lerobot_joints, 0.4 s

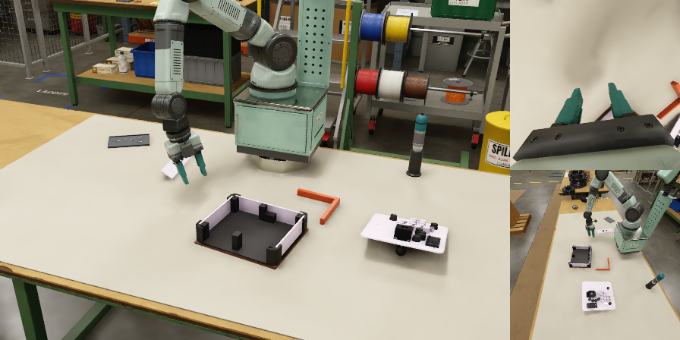R joints 41 49 18 119 -11 26 -62, 341 -154 81, -11 24 -96, -70 67 25, 48. Camera 1645 509 829, -84 -31 -45, -34 94 0
{"j1.pos": 41.2, "j2.pos": 48.8, "j3.pos": 18.5, "j4.pos": 119.3, "j5.pos": -10.7, "j6.pos": 26.0, "j7.pos": -62.5, "grip.pos": 51}

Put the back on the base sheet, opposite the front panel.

{"j1.pos": 56.5, "j2.pos": 51.5, "j3.pos": 18.5, "j4.pos": 115.0, "j5.pos": -5.7, "j6.pos": 33.8, "j7.pos": -65.7, "grip.pos": 51}
